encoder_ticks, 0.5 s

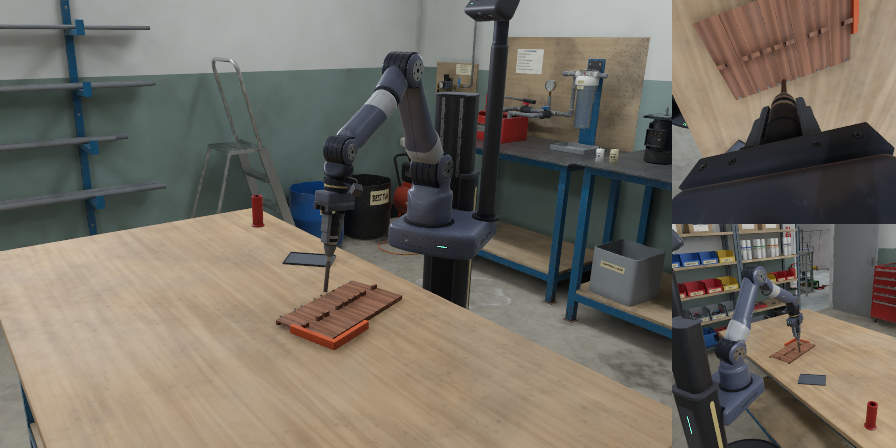R joints 9 37 81 0 53 -90, 568 -82 168, 16 -3 -99, 97 -16 16, 36. Torso joints 466. Base. Camera 1839 624 660, -84 -46 -30, -48 88 0
2151,2465,2968,2043,2649,1028,36,466,0,0,2048

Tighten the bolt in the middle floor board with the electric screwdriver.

2143,2568,2770,2043,2844,1034,1,466,0,0,2048
